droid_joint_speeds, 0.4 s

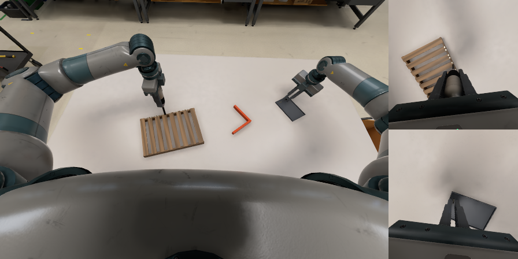R joints 53 55 -65 66 -102 70 58, 647 -539 24, 9 8 -99, -77 -62 -12, 10. L joints 64 39 -74 118 -108 99 -17, 516 171 156, 1 1 -100, 100 -3 1, 36. Torso joints 767. Base. Camera 116 0 709, 42 1 -91, 2 -100 0

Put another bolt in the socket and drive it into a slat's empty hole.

[-0.01, -0.01, 0.00, -0.01, 0.00, -0.01, 0.00, 0.92, 0.00, 0.00, 0.00, 0.00, 0.00, 0.00, 0.00, 1.00, 0.000, 0.000, 0.000, 0.000]
